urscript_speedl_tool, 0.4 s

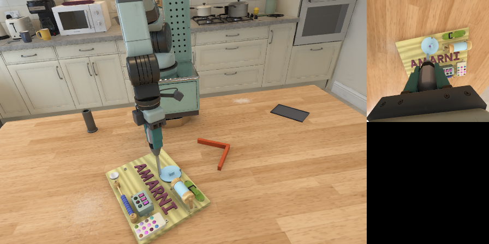R -115 408 540, -1 100 0, 54 0 -84, 34. Camera 575, -4 54 84, 100 7 0

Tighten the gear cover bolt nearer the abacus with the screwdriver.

speedl(in_tool([0.000, -0.001, 0.000, 0.00, 0.00, 0.00]), a=5)
rq_move(254)
